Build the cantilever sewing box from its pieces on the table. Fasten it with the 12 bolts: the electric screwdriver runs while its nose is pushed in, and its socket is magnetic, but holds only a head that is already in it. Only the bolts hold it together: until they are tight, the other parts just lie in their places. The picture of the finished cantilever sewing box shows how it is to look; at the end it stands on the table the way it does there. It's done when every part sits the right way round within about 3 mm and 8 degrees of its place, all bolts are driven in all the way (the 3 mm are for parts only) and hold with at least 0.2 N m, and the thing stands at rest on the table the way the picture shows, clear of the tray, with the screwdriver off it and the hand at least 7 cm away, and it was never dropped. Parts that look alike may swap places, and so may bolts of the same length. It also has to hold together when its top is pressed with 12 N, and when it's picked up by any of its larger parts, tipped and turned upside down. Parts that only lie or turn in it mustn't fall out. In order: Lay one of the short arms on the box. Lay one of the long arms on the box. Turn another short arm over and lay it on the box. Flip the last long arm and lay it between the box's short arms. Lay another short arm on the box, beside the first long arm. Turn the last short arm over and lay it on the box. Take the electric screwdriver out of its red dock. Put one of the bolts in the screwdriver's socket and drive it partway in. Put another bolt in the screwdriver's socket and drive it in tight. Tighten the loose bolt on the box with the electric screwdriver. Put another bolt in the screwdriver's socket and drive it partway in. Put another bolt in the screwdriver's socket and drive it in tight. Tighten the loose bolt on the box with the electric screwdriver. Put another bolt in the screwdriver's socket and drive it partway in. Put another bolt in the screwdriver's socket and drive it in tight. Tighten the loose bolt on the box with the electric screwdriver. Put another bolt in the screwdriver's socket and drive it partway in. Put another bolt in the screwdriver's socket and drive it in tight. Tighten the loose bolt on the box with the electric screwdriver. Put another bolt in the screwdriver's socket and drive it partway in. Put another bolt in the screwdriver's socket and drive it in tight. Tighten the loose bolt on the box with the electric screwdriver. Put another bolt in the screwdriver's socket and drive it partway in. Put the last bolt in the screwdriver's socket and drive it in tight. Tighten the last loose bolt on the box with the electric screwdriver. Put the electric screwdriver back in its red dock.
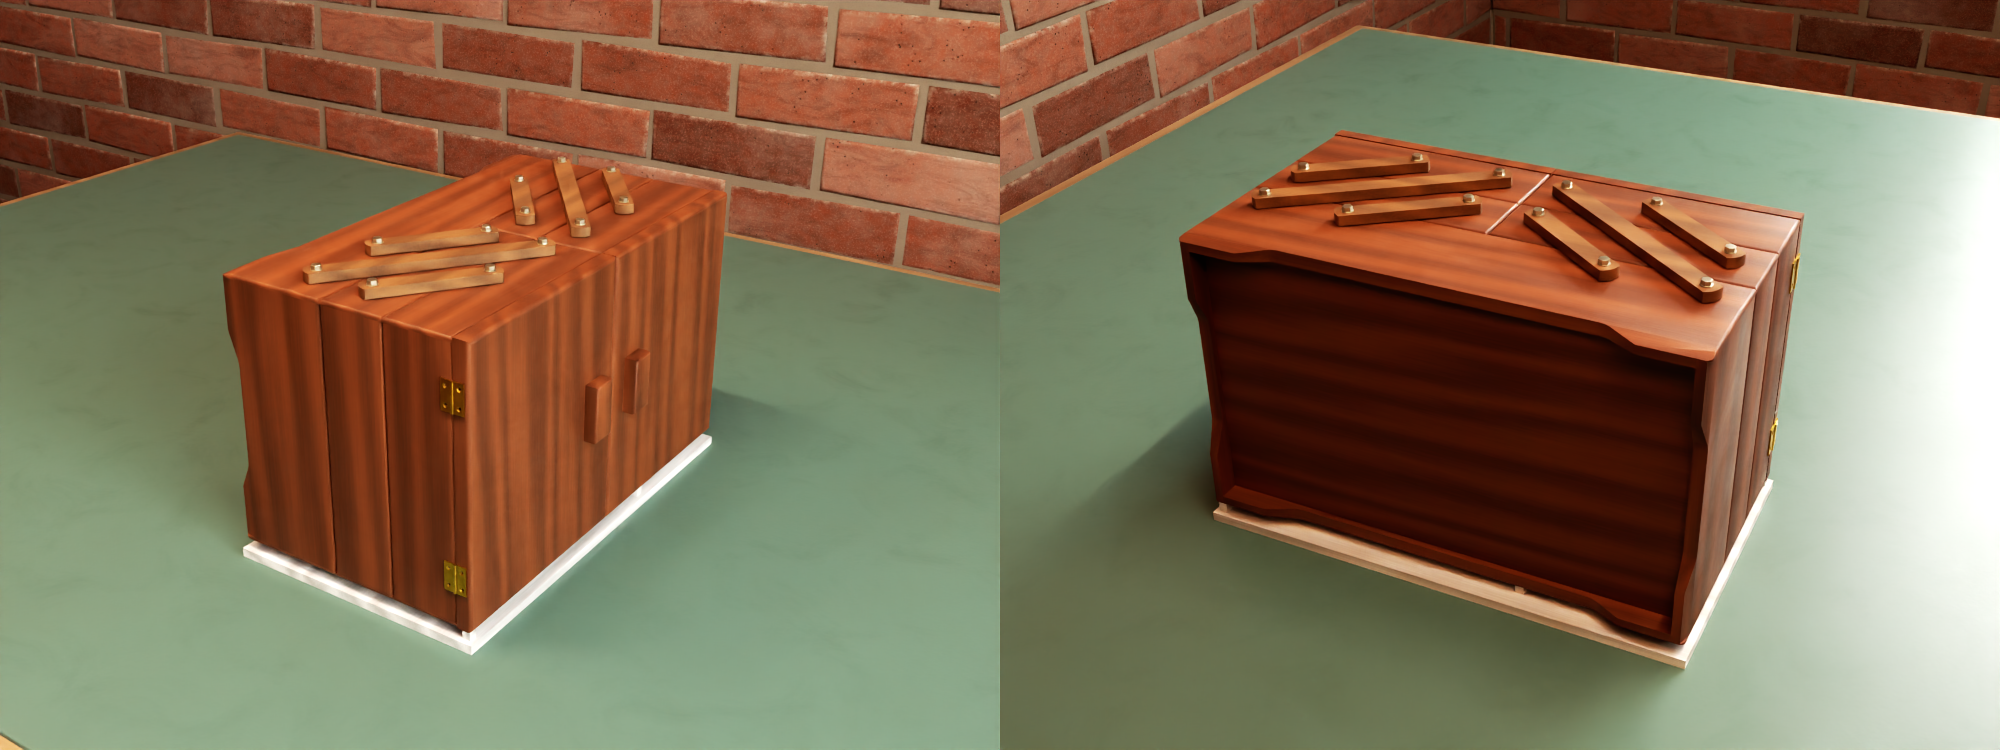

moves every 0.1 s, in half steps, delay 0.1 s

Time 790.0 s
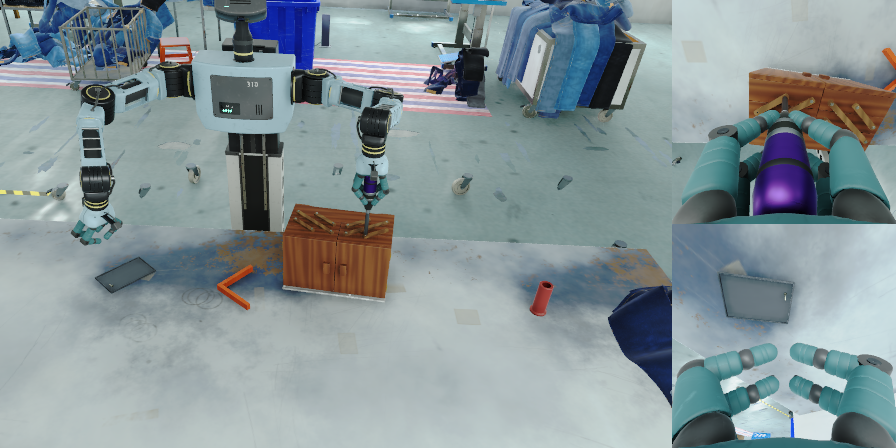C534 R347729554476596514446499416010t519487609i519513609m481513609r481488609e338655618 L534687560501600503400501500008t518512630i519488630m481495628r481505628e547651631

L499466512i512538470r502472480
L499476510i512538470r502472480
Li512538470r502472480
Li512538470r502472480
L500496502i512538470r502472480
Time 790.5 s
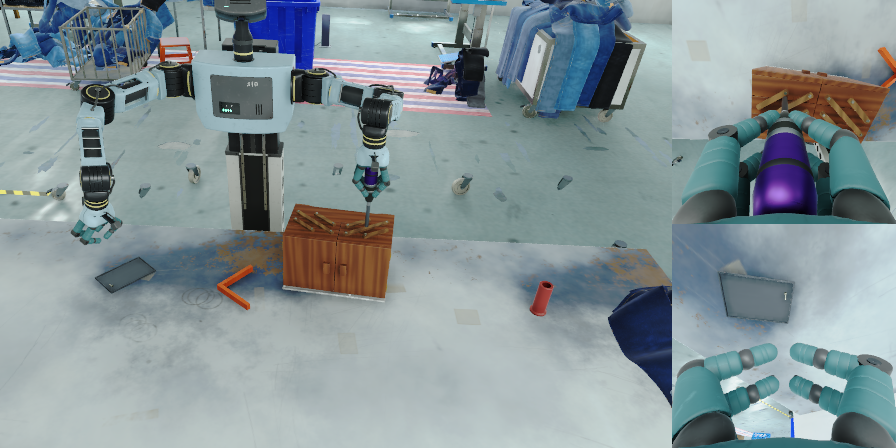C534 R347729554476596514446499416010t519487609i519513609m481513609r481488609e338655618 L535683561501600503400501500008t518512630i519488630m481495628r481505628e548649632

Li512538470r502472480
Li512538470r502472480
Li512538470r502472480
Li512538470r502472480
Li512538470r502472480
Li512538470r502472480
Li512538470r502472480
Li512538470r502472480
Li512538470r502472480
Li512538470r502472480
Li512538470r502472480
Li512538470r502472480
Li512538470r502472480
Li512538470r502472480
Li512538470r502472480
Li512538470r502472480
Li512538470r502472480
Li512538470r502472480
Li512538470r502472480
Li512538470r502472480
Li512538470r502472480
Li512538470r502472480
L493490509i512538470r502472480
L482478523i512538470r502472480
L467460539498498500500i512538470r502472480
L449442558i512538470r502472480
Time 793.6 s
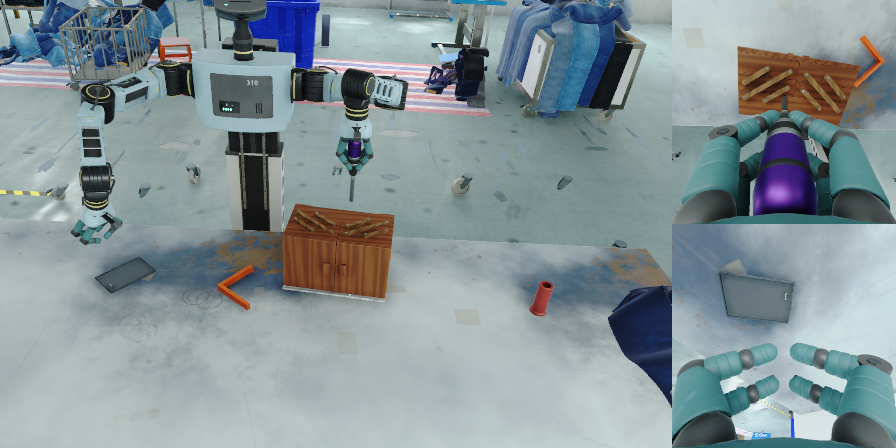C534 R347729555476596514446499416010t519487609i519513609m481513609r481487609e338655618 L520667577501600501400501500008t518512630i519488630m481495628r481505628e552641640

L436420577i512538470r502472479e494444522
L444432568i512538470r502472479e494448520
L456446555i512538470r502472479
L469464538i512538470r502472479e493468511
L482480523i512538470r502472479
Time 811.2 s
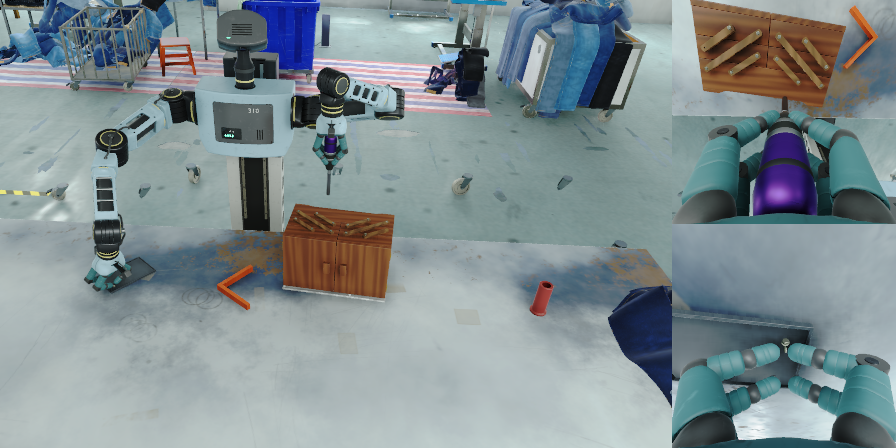C534 R347770555476596515446499416006t519489609i519511609m481512609r481489609e343689617 L507677592500600501400500500008t518512630i519488630m481495628r481504628e552655644

Li512537472
Li512537472
Li512537472
Li512537472
R500502504 Li512537472
R500504502t500501500i500499500m500499500 Li512537472
R498506502t500505500i500495500m500495500r500504500 Li512537472
Li512537472
Rt500505500i500496500m500495500r500505500 Li512537472
Rt500503501i500496501m500496500r500505500 Li512537472
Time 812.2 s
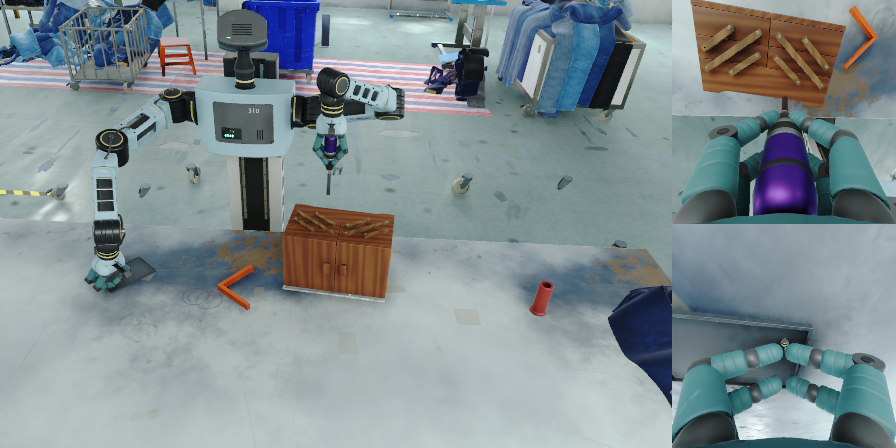C534 R347771555476596514446499416000t519493608i519507608m481508609r481492609e343689617 L507677592500600501400500500008t518512630i519488630m481495628r481504628e552655644

R500502504t500501500i500499500m500499499r500501499 Li512537472
Rt500502499i500497498m500496497r500503497 Li512537472
R500500504i500497498r500503497 Li512537472
R500498504r500504498 Li512537472
Li512537472
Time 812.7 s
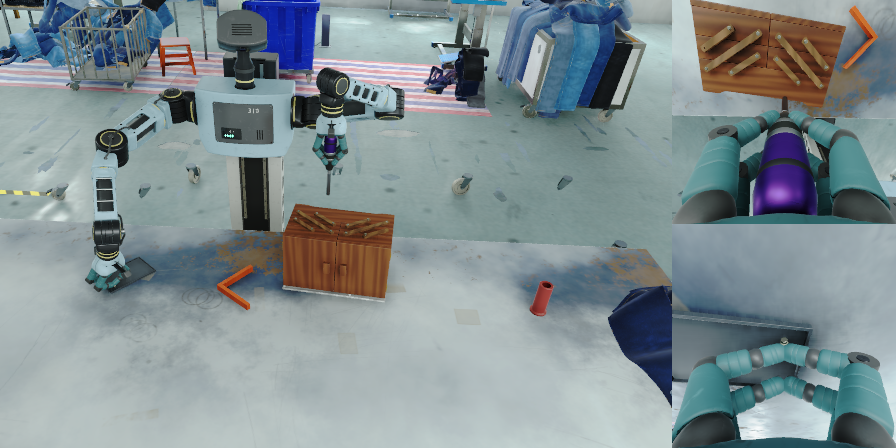C534 R347771555477596514446499416000t519495608i519506608m481506608r481493608e343689617 L507677592500600501400500500008t518512630i519488630m481495628r481504628e552655644

R500496502m500496497r500504498 Li512537472
Rt500502499i500496498m500495497r500504497 Li512537472
Rt500503498i500495497r500505496 Li512537472
Rm500494496 Li512537472
Rr500505497 Li512537472
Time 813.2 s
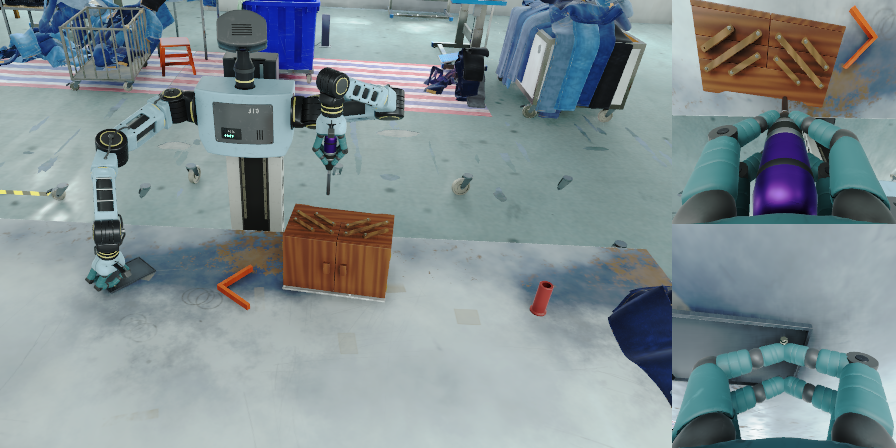C534 R347770555476596515446499416000t519495608i519505608m481506608r481494608e343689617 L507677592500600501400500500008t518512630i519488630m481495628r481504628e552655644

R500500504493500491500t500501499i500498499m500498499r500502499 Li512537472
R500502504484500479500t500499500i500501500m500501500r500499500 Li512537472
R498504502477500466500t500497500i500503500m500503500r500498500 Li512537472
R498506502473500460500t500495500i500505500m500504500r500496500 Li512537472
R500506502477500466500t500495500i500505500m500505500r500496500 Li512537472
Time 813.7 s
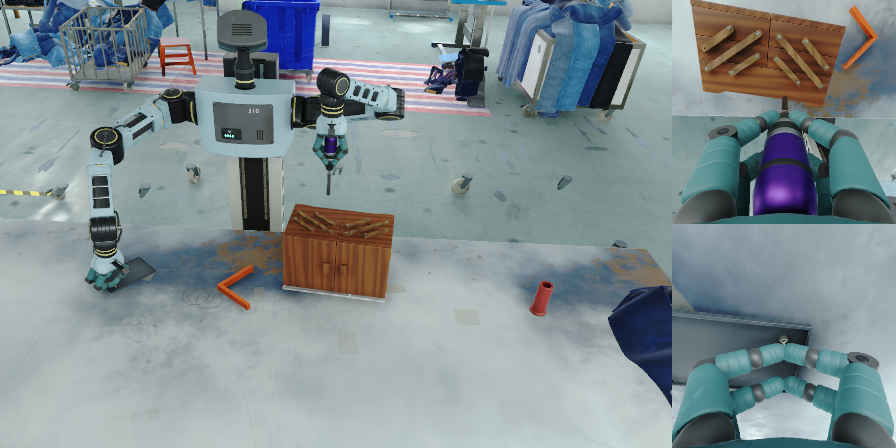C534 R347771554488599506446499416000t519493608i519507608m481508609r481492609e334688622 L507677592500600501400500500008t518512630i519488630m481495628r481504628e552655644

R500504502 Li512537472
Rt500498501i500503501 Li512537472
Rr500499500 Li512537472
Rm500503502 Li512537472
Rm500504502 Li512537472
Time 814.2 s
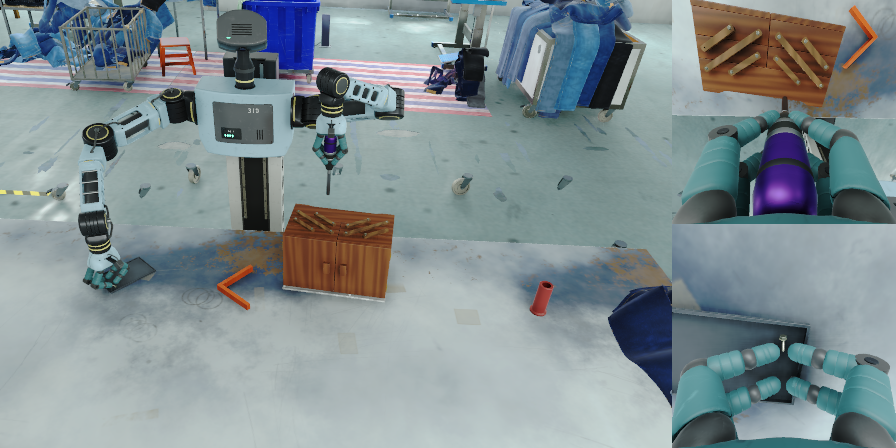C534 R348771554500600498446498416007t519489609i519512609m481510607r481489609e330689626 L507677592500600501400500500008t518512630i519488630m481495628r481504628e552655644

Rm500504503 Li512537472
Rm500504503 Li512537472
Rm500504503 Li512537472
Rm500505504 Li512537472
Li512537472
Li512537472
R498504502m500505504 Li512537472
R500508502m500506504 Li512537472
R500512502t500505500i500495500m500498503r500505500 Li512537473
Rm500497502 Li512537473
Rt500505500i500495500m500497502 Li512537472
Rt500504500i500495500m500497502r500504501 Li512537472
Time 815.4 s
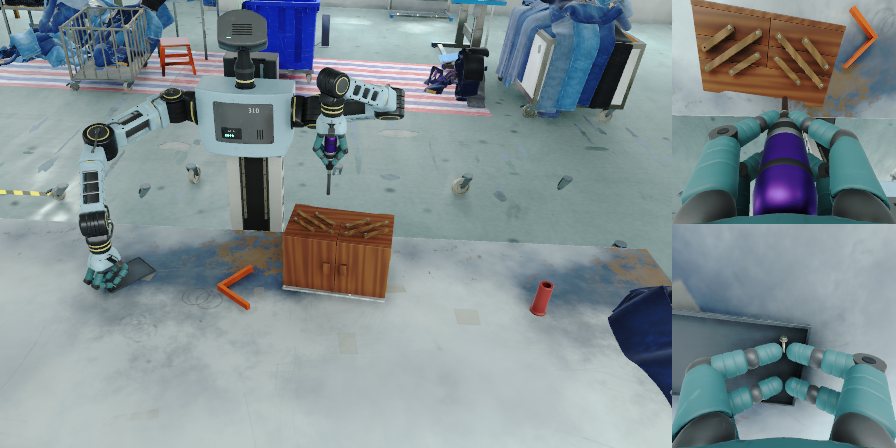C534 R348772554499600498445498416000t519493609i519508609m481507607r481493608e331689625 L507677592500600501400500500008t518512630i519488630m481495628r481504628e552655644

R500508502t500501499i500499499m500500501r500500501 Li512537472
Rt500502498i500497498m500498499r500503499 Li512537472
Li512537472
R498506502m500497499 Li512537472
R498504502t500501500 Li512537472
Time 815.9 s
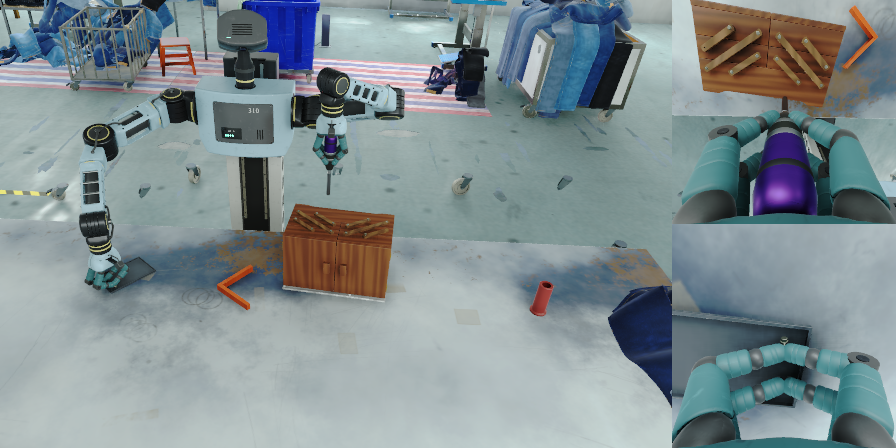C534 R348772554500600498445498416000t519495608i519506608m481506607r481494607e331689625 L507677592500600501400500500008t518512630i519488630m481495628r481504628e552655644

Li512537472
R498502502r500503499 Li512537472
Rm500498499 Li512537472
Li512537472
R498500502 Li512537472
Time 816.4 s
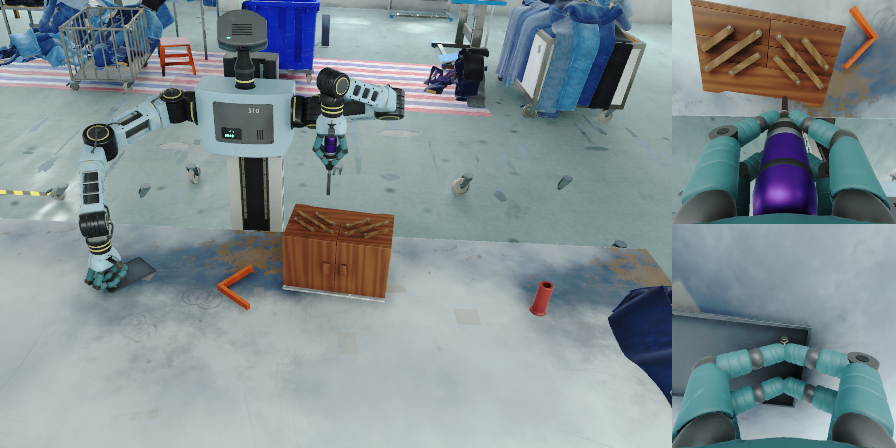C534 R348772554500600498446498416000t519495608i519506608m481506607r481494608e331689626 L507677592500600501400500500008t518512630i519488630m481495628r481504628e552655644

Li512537473
R500498504i500497499 Li512537473
Rt500502499i500496498m500497498r500504498 Li512537472
R500498504i500496497m500496498r500505497 Li512537472
R500496502t500503498 Li512537472
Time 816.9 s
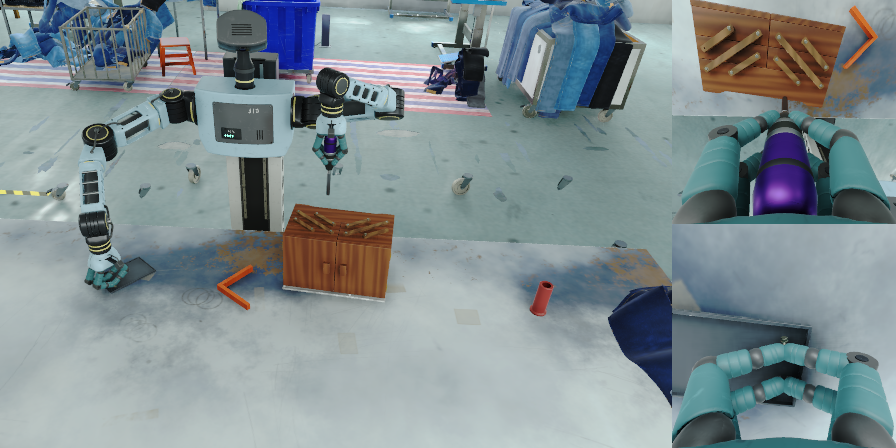C534 R348772554500600498446498416000t519495608i519505608m481506608r481494608e330689626 L507677592500600501400500500008t518512630i519488630m481495628r481504628e552655644

Rr500505497 Li512537472
R500494502i500495497m500495497 Li512537473
R500492502 Li512537473
R500490502 Li512537472
R500486502 Li512537472
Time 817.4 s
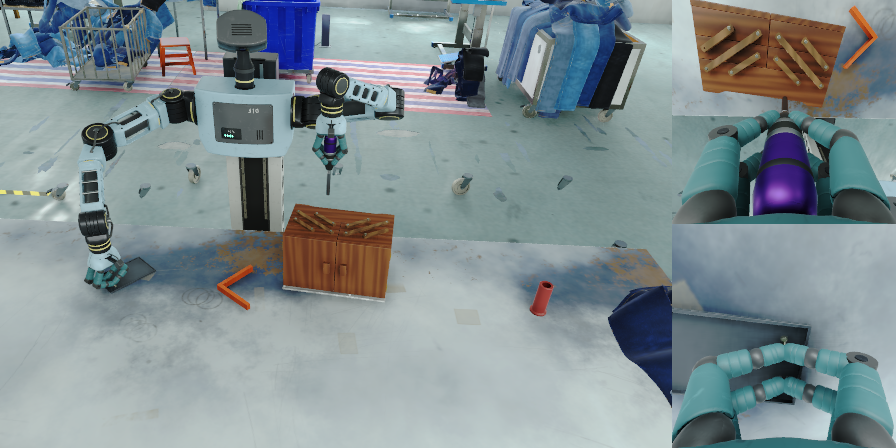C534 R348771554500600498446498416000t519495608i519505609m481506608r481494608e330688626 L507677592500600501400500500008t518512630i519488630m481495628r481504628e552655644

R500482502 Li512537472
R500478502 Li512537473
R500480502i500495496 Li512537473
R500486502 Li512537472
Li511537472
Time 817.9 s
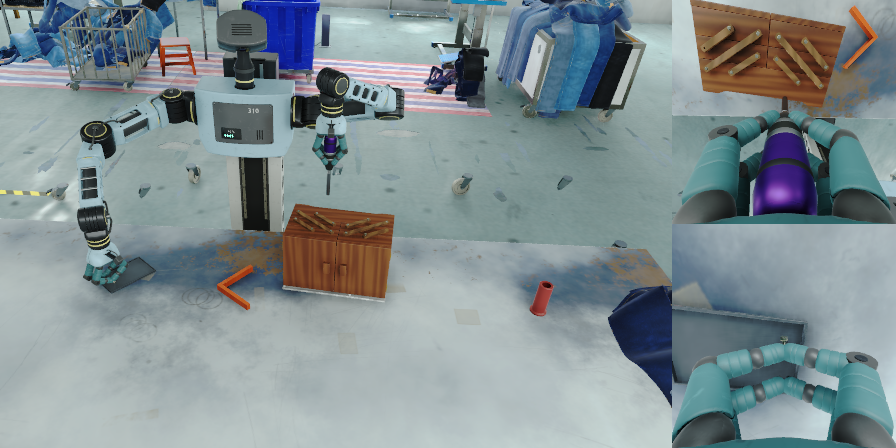C534 R348767554500600498446498416000t519495608i519505609m481506608r481494608e329687626 L507677592500600501400500500008t518512630i519488630m481495628r481504628e552655644

Li511537472
Li511537473
Li511537473
Li511537472
Li511537472
Li511537473
Li511537473
Li511537473
Li511537472
Li511537472
Li511537473
Li511537473
Li511537473
Li511537472
Li511537472
Li511537473
Li511537473
Li511537473
R500496502 L498498502i511537473
R504482504498498496500 L484498501502500504500i511537472
R511466507498498494500 L466500497501500508500i511537472
R531462516495494488500 L444502494503500512500i511537473
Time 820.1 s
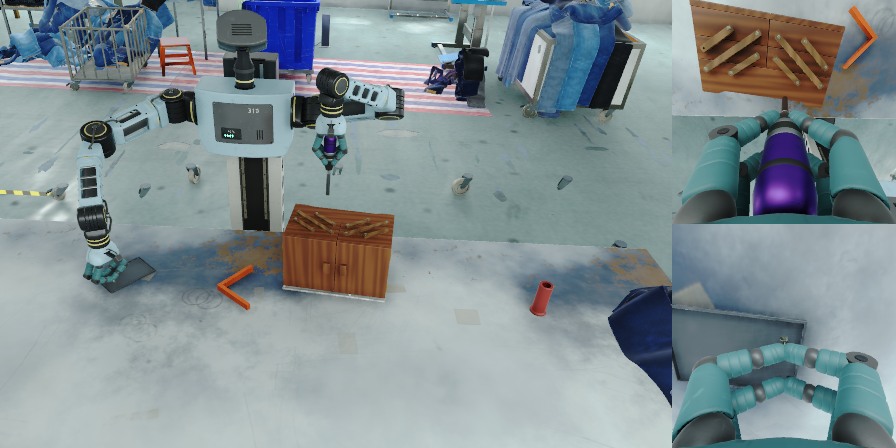C534 R348766554501600497446498416000t519495608i519505609m481506608r481494608e328686627 L506677592499600502400499500008t518512630i519488630m481495628r481504628e551654643

R550464526493492481500 L429504490505500516500i511537473
R563472535492490475500 L413504487506500521500i511537473
R569478538492490473500 L403504486506500525500i511537473
R573480540492490473500 L397506484506500527500i511537473
R575480540492490471500 L395508484506502527500i511537473e463492459
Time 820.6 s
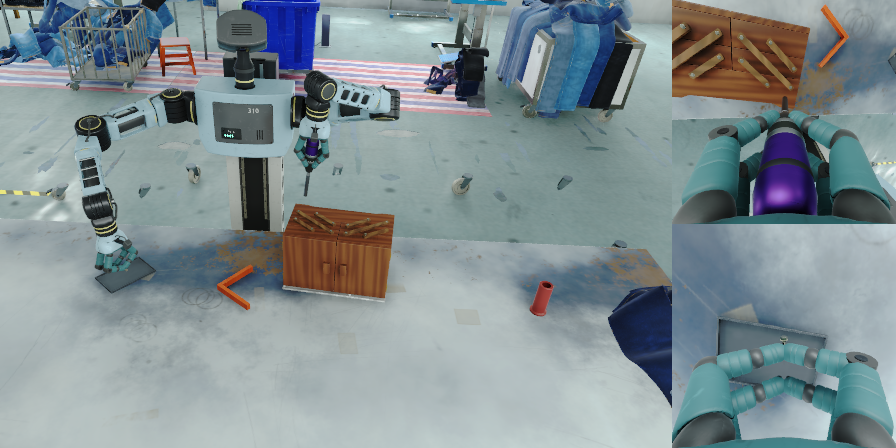C534 R360759560515599493451501413000t519495608i519505608m481506608r481494608e322685634 L489678589486599506401486499008t518512630i519488630m481495628r481504628e545653635

R575482540492488471500 L393510481508502527500i511537472
R575484538490488471500 L395514482508500527500i511537472
R575484540490488473500 L399522482508500529500i511537473
R575484540490490473500 L405532484508500529500i511537473
R577484540490490473500 L413546487508500531500i511537473
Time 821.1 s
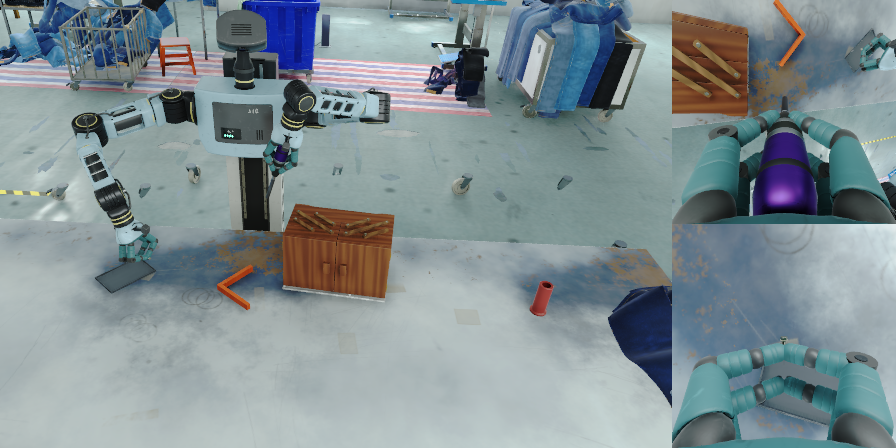C534 R376756567534593488459503409000t519495608i519505608m481506608r481494608e318686639 L466682585468594512405468499008t518512630i519488630m481495628r481504628e537654626

R577484540488490473500e491502515 L421560490506500531500i511537472
R577486540488490473500 L430572492506500531500i511537472e494540479
R575486540488490473500 L440582493506500529500i511537472
R575484540488490473500 L448588494506500527500i511537473
R575482538488490473500 L454592494506500525500i511537473
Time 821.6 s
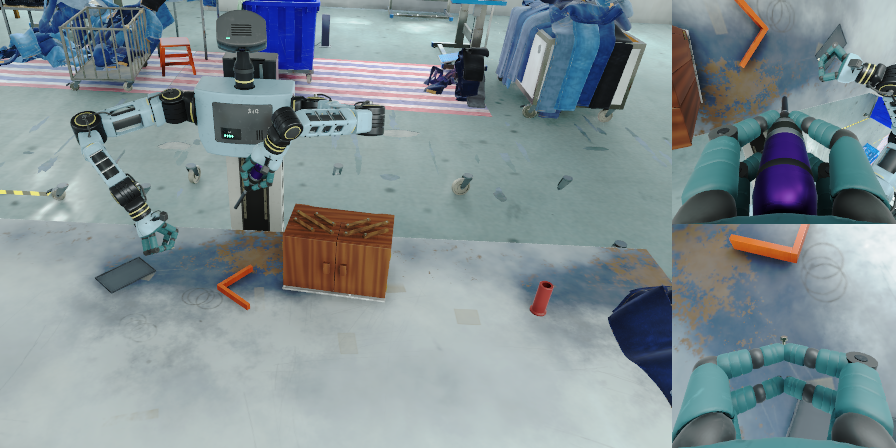C534 R392752575552584483466502406000t519495608i519505608m481506608r481494608e316686643 L450696582450585517414450497008t518512629i519488630m481495628r481504628e535662621

R575482536486492473500 L456590497504500520500i511537472
R575484536486492475500 L458584501505500518500i511537472
R571488536486492475500 L459572505i511537472
R565498535486492477500 L461560507501498508500i511537473
R548512528489494481500 L467546507i511537473
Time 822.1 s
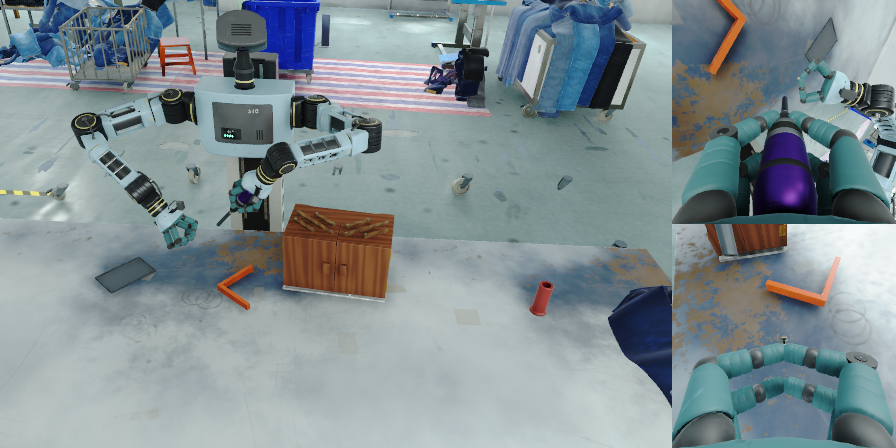C534 R408749582567572479472499404000t519495608i519505608m481506608r481494608e316689644 L440713582440577521421439495007t518512629i519488630m481495628r481504628e533672618

R529524518493496487500 L473534508i511537472
R513520509 L483520507i511537472
R506512504 Li511537472
Li511537473
Li511537473
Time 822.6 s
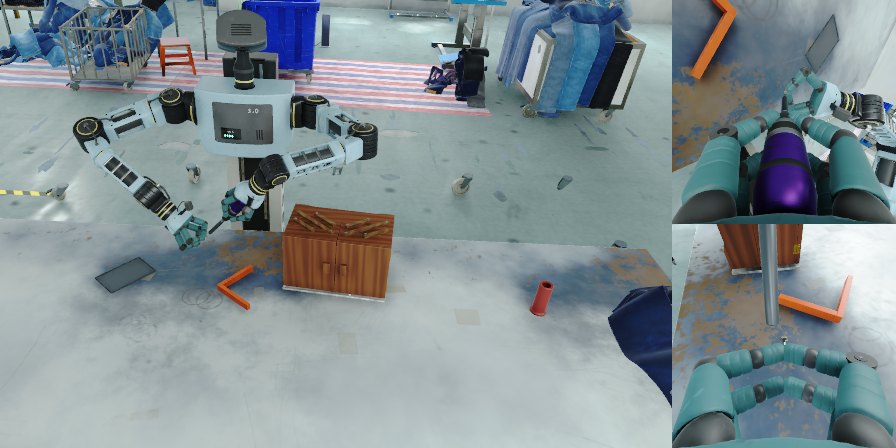C534 R413752585572566478474497404000t519495608i519505608m481506608r481494608e317692644 L436720582439576520421438494007t518512629i519488630m481495628r481504628e531674617

Li511537472
Li511537472
Li511537472
Li511537473
Li511537473
Li511537472
Li511537472
Li511537473
Li511537473
Li511537472
Li511537472
Li511537472
Li511537473
Li511537473
Li511537472
Li511537472
Li511537472
Li511537472
L498500498i511537472
L494506494i511537472
L493510491i511537472
L493512493i511537472
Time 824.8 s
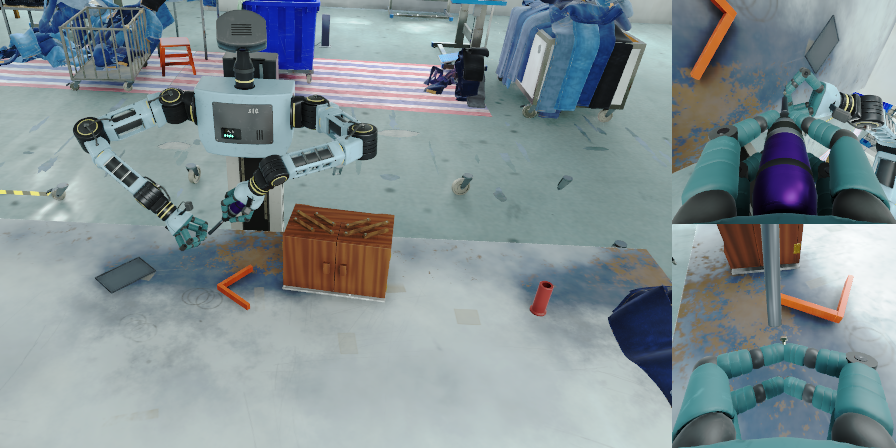C534 R413752585572566478474497404000t519495608i519505608m481506608r481494608e317692644 L435720582439576520421438494007t518512629i519488630m481495628r481504628e530674616

L494508498i511537472
Li511537472
R500496504 Li511537472
Li511537472
Li511537472
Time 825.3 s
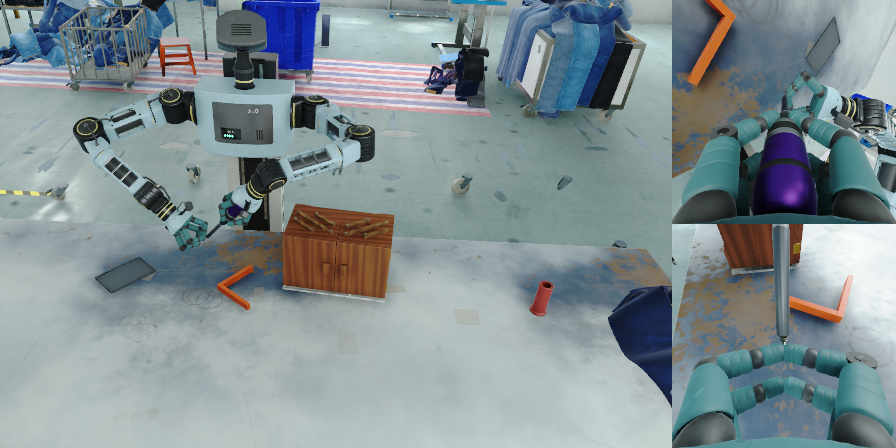C534 R413752585572566478474497404000t519495608i519505608m481506608r481494608e317692644 L434722581439576520421438494007t518512629i519488630m481495628r481504628e529675615

Li511537472
R502500502 Li511537472
Li511537472
Li511537472
Li511537472
Li511537472
Rt500504498i500494495m500494496r500506496 Li511537472
R502498500t500506496i500491492m500491493r500510493 Li511537472
R504498500t500507495i500490491m500490492r500511492 Li511537472
Ri500489490m500489492r500511491 Li511537472
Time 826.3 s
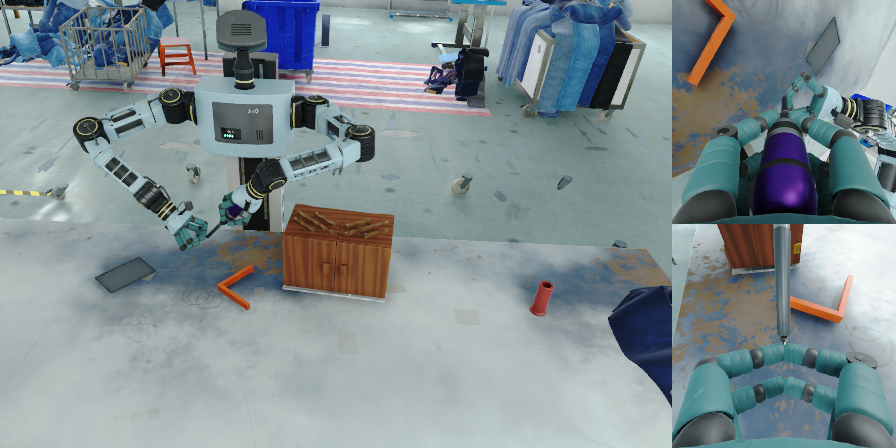C534 R413752585572566478474497404000t519496608i519505608m481505608r481495608e317692644 L434722581439576520421438494007t518512629i519488630m481495628r481504628e529675616

R504498502 Li511537472
Li511537472
R504498504 Li511537472
R502498504 Li511537472
R502496504 Li511537472
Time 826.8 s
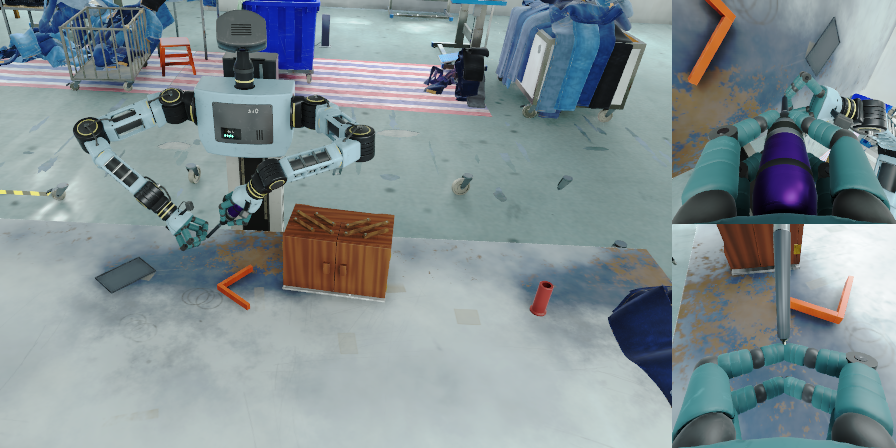C534 R414752585572566478474497404000t519496608i519505608m481505608r481495608e317692643 L434722581439576520421438494007t518512629i519488630m481495628r481504628e529675616

R500496502 Li511537472
Li511537472
Li511537472
R502498500 Li511537472
Li511537472
R504498500 Li511537472
R504498502 Li511537472
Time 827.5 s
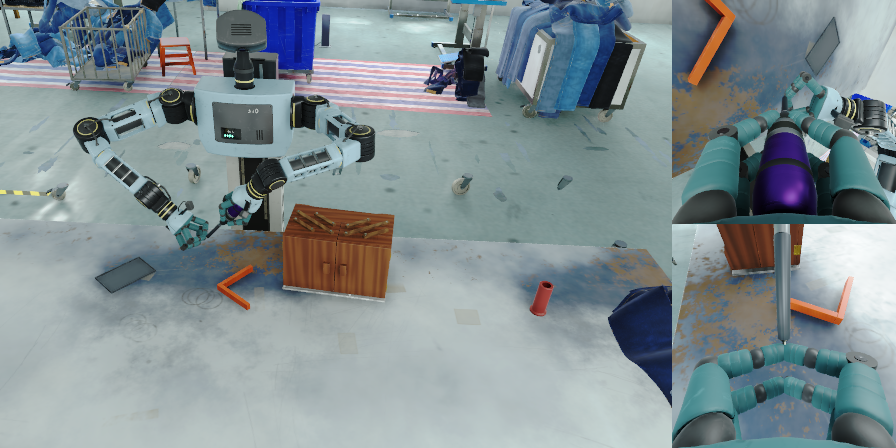C534 R414752585572566478474497404000t519496608i519505608m481505608r481495608e317692643 L434722581439576520422438494007t518512629i519488630m481495628r481504628e529675616

Li511537472
R502498504 Li511537472
Li511537472
Li511537472
R502498502 Li511537472
Li511537472
Li511537472
Li511537472
Li511537472
Li511537472
L500498502i511537472
Li511537472
L500498502504496498500i511537472
L500498502508488497500i511537472e496492498
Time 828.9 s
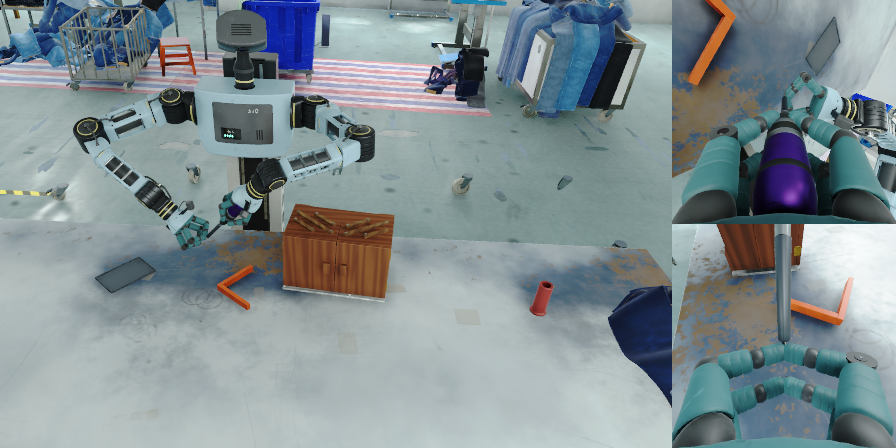C534 R414752585572566478474497404000t519496608i519505608m481505608r481495608e317692643 L434722581439576520421439494007t518512629i519488630m481495628r481504628e529675615

L500498504514482497500i511537472
L500498504516478495500i510537472
L500498504508490499500i510537472
L500500502494508502500i510537472
L502500502479526506500i510537472
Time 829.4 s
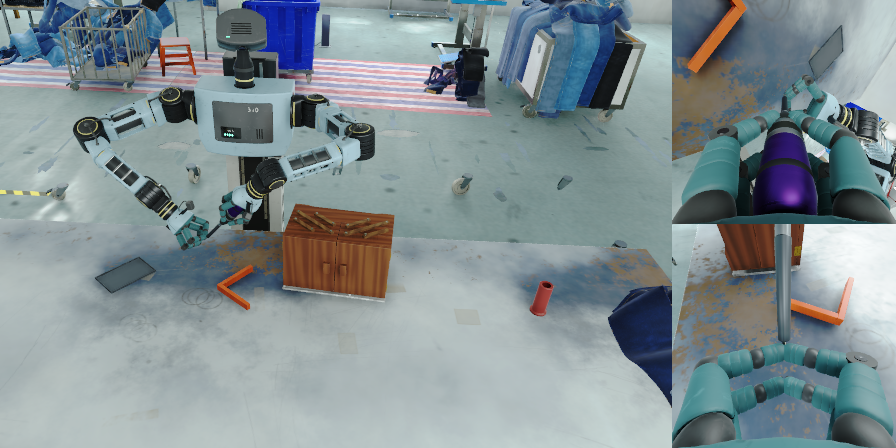C534 R414752585572566478474497404000t519496608i519505608m481505608r481495608e317691643 L434722581439576520421441483007t518512629i519488630m481495628r481504628e529674615

L502500502471536508500i510537472
L502498502471534508500i510537472
L500498502477526506500i510537472
L500498502490510503500i510537472
L500498502504494500500i510537472
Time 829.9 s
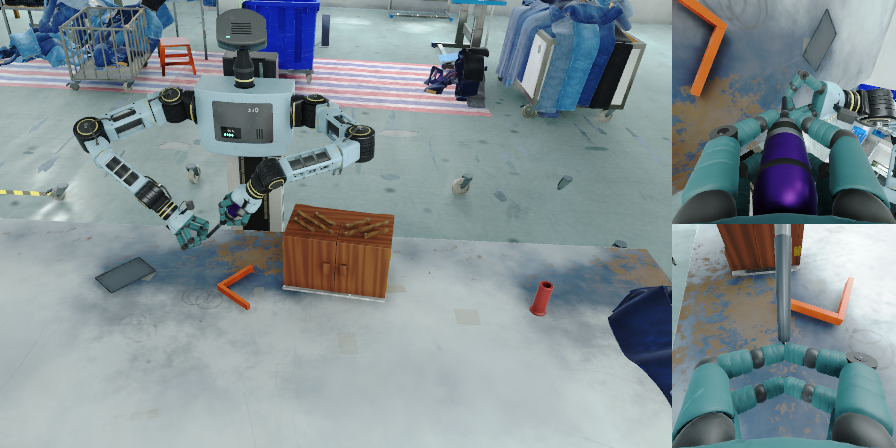C534 R414752585572566478474497404000t519496608i519505608m481505608r481495608e317691643 L434722581439577520423437509007t518512629i519488630m481495628r481504628e529675615

L500498502514484497500i510537472
L500498502516480495500i510537472
L500498502512484497500i510537472
L500498502506490498500i510537472
Li510537472
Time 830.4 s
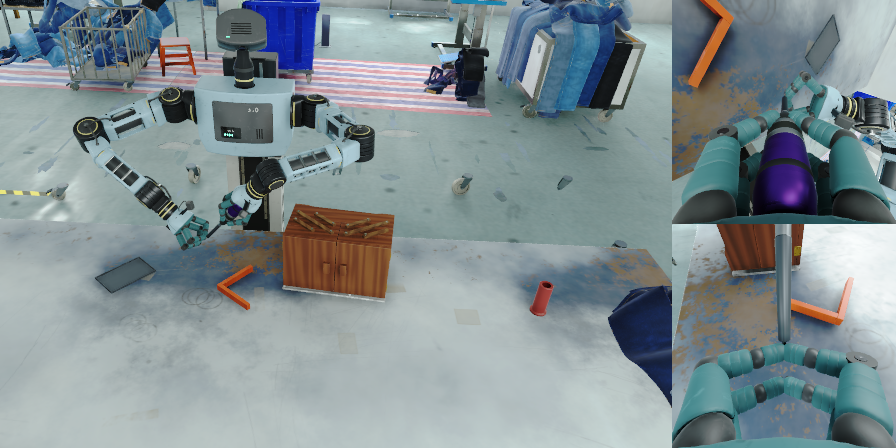C534 R414752585572566478474497404000t519496608i519505608m481505608r481495608e317691643 L434722581439577520421438495007t518512629i519488630m481495628r481504628e529675615

Li510537472
Li510537472
Li510537472
Li510537472
Rt500506496i500490492m500491493r500510493 Li510537472
Rt500504497i500492494m500493495r500507495 Li510537472
Rt500503498i500494495m500495496r500506496 Li510537472
R500500502t500502499i500495496m500496497r500505497 Li510537472
R498502502i500496497m500496498r500504497 Li510537472
R498504504m500497498 Li510537472
R496506504t500501499i500497497r500503498 Li510537472
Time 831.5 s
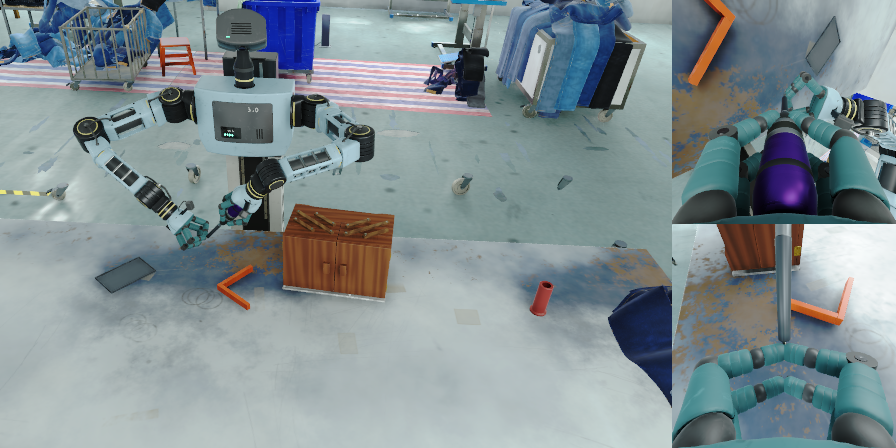C534 R414752585572566478474497404000t519496609i519505609m481506608r481494609e317691643 L434722581439577520421439495007t518512629i519488630m481495628r481504628e529675615

R496506506m500497498 Li510537472
R496506504 Li510537472
Rt500501500i500497498m500498499r500503498 Li510537472
Rr500502498 Li510537472
Li510537472
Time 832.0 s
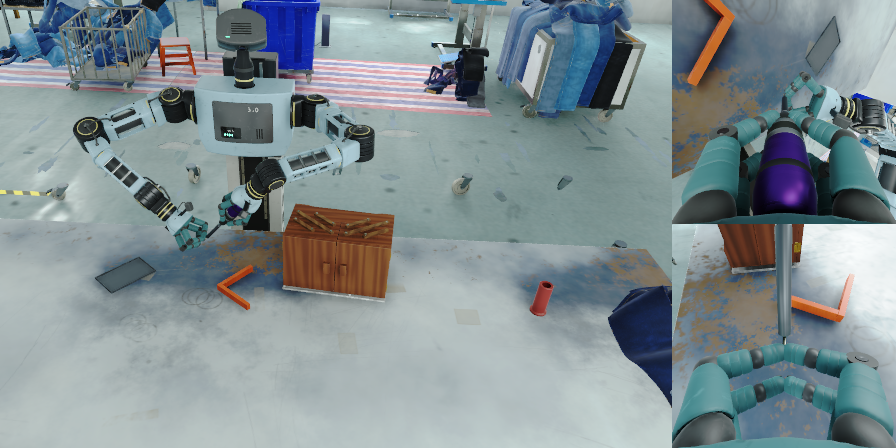C534 R413753585572566478474497404000t519495609i519505609m481506609r481494609e317692644 L434722581439577520421439495007t518512629i519488630m481495628r481504628e529675615

Li510537472
Ri500498498 Li510537472
Li510537472
Li510537472
Li510537472
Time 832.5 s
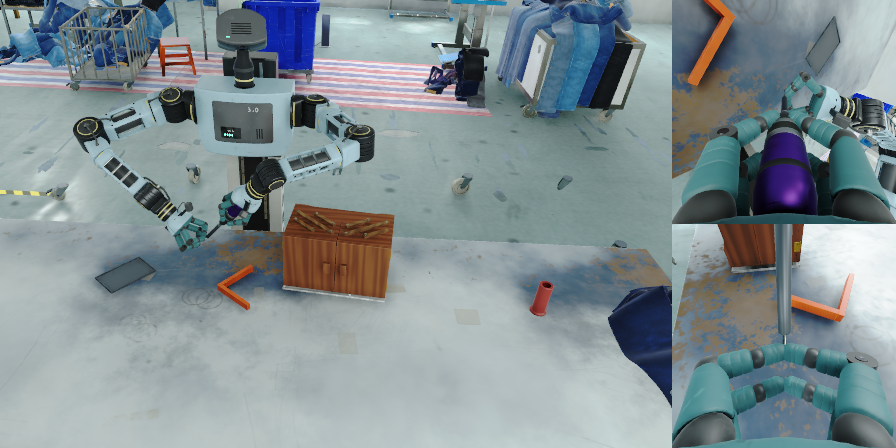C534 R413753585572566478474497404000t519496609i519505609m481506609r481494609e317692644 L434722581439577520421439495007t518512629i519488630m481495628r481504628e529675615

Li510537472
Li510537472
Li510537472
Li510537472
Li510537472
Rr500502499 Li510537472
R500502504i500499500m500499500r500501500 L508490501i510537472
R496506504t500499500i500501500m500501500r500499500 L514478499i510537472
R492504505502502500500t500496500i500503500m500503500r500497500 L524460496498500498500i510537472
R488496505506506502500t500492500i500507500m500506500r500494500 L533442495498500494500i510537472e509466509
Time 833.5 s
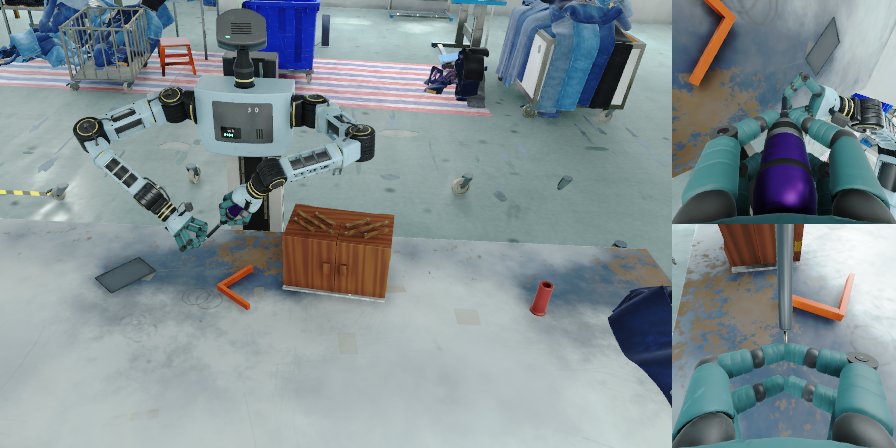C534 R413754585572566478474497404000t519495609i519506609m481507609r481493610e317692644 L435720580439577520421438495007t518512629i519488630m481495628r481504628e530674616

R477480508513510507500 L541420493497500488500i510537472
R467464507521516512500 L547398494495500482500i510537472
R455444510529524516500 L553384494494500477500i510537472
R445430510535532519500 L554378496494500475500i510537472
R437418511540538523500 L562382497494500473500i510537472
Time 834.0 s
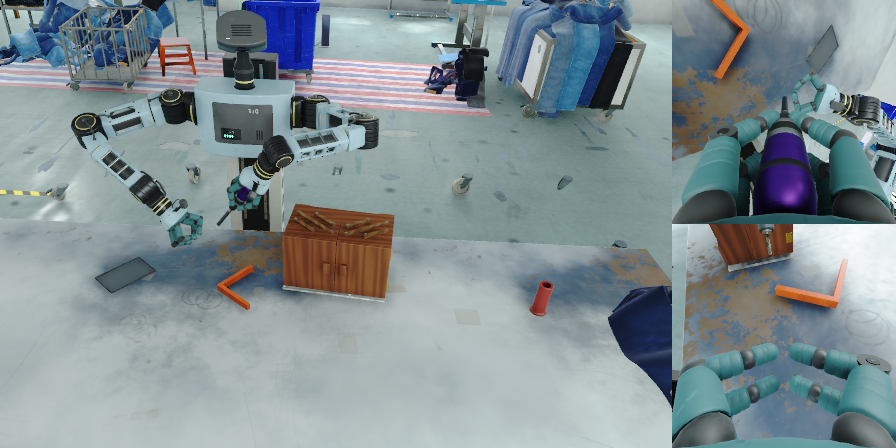C534 R406748587565573480463507407009t519487609i519512609m481513609r481487610e314687648 L444702578447583517415447496007t518512629i519488630m481495628r481504628e531663619

R433410511542542525500e489452517 L571390496492500471500i510537472
R431406513542546527500 L587406493492500471500i510537472
R429404512540548529500 L601422492492500469500i510537472
R429406510538550531500 L613444489492500469500i510537472
R427406508536552531500 L620464485492500471500i510537472
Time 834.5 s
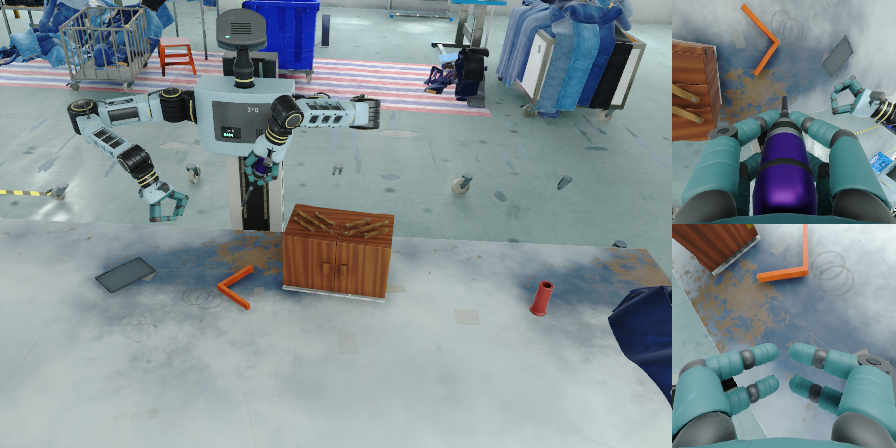C534 R391729589545588486434522429009t519487609i519513609m481513609r481487610e311678652 L462682576465593512406465498007t518512629i519488630m481495628r481504628e533652623

R429408508534552533500 L624478486492500471500i510537472
R431410509532554533500 L626488486494500473500i510537472e522492528
R431408511528554532500e510468477 L628492486494500473500i510537472
R431408513523554534500 L628494484494500473500i510537472e522496524
R435410513519552534500e514462477 L626496486492500473500i510537472
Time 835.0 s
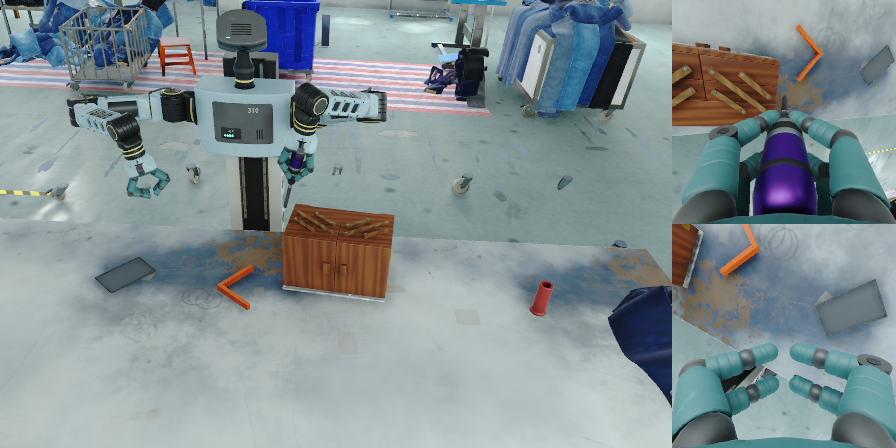C534 R375711590521598494408517465009t519487609i519513609m481513609r481487610e312672650 L488679573483598508401483500007t518512629i519488630m481495628r481504628e538650629

R441422511518548531500 L622500486492500473500i510537472
R451432508512540527500 L605500488494500477500i510537472
R463448505508532521500 L581504492495500482500i510537472e513498513
R475468506505520514500 L550504498497500488500i510537472
L524502500499500492500i510537472
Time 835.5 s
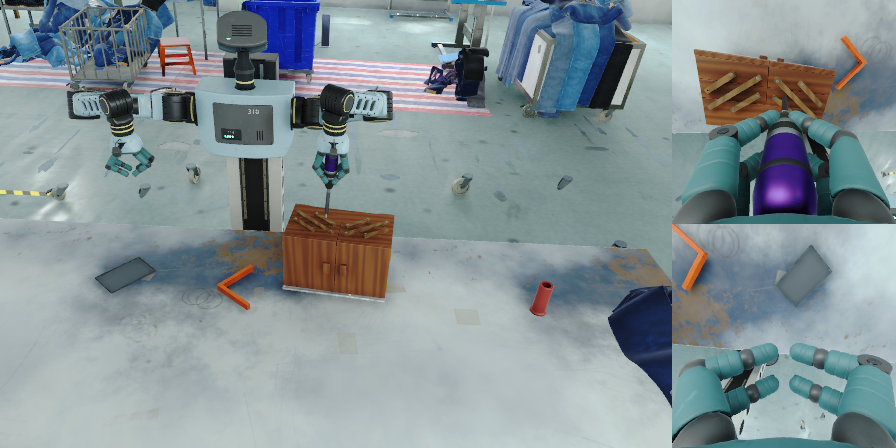C534 R364697592501600501400501495009t519487609i519513609m481513609r481487610e314667647 L510680569498600503400498500007t518512629i519488630m481495628r481504628e542652633

R494494504502504504500 Li510537472
Li510537472
L500498502i510537472
Li510537472
Li510537472
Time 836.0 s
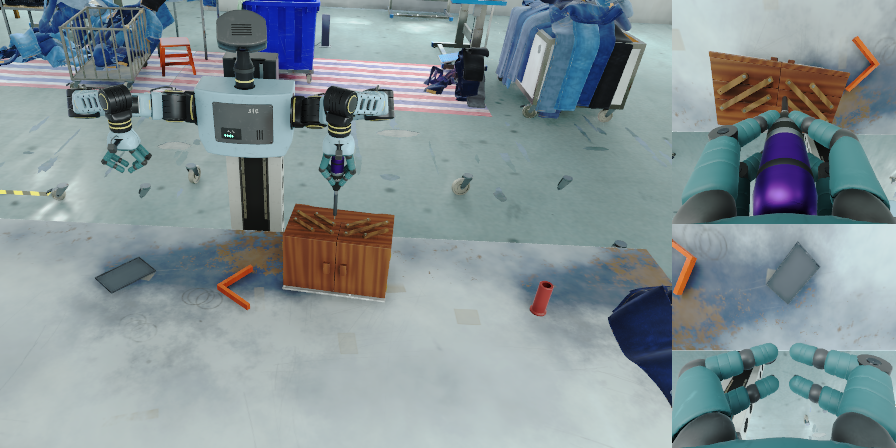C534 R362696592499600502400499498009t519487609i519513609m481513609r481487610e315666647 L512680569501600503400501500007t518512629i519488630m481495628r481504628e542651633

Li510537472 B500502500
Li510537472 B500511500
Lt499475484i510537472 B500525500
Li510537472 B500539499
Li510537472 B500549499
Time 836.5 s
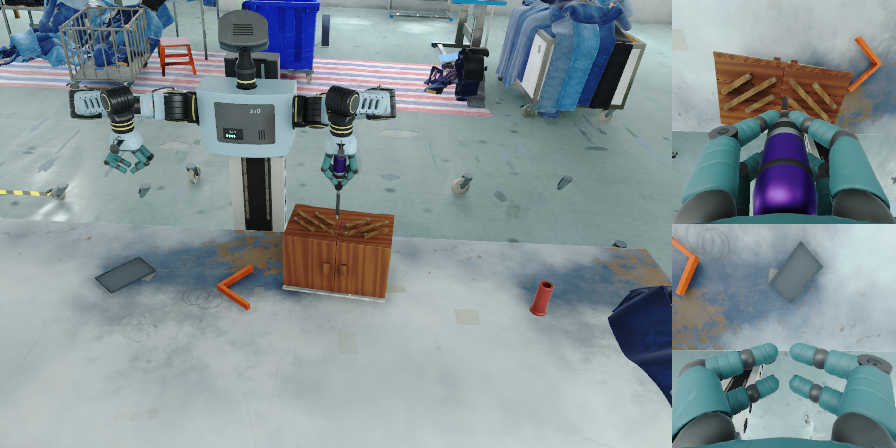C534 R368696592499600502400499498009t519487609i519513609m481513609r481487610e324666646 L517680569501600503400501500007t518512629i519488630m481495628r481504628e552651633

Li510537472 B500554500
Li510537472 B499553500
Li510537472 B499546500
Li510537472 B500536499
Li510537472 B500522500
